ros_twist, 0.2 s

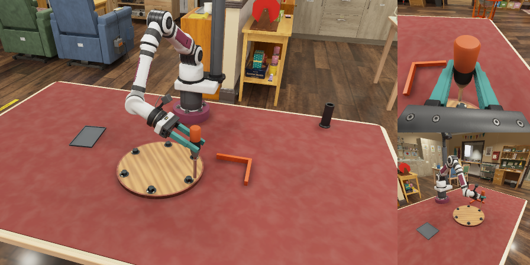R 455 159 165, 16 91 -38, 99 -17 0, 34. Camera 1225 368 724, -81 -22 -54, -27 96 1

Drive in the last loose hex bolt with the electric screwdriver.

twist: {linear: {x: -0.010, y: -0.019, z: -0.005}, angular: {x: 0.00, y: 0.00, z: 0.00}}
gripper: {position: 0.025}
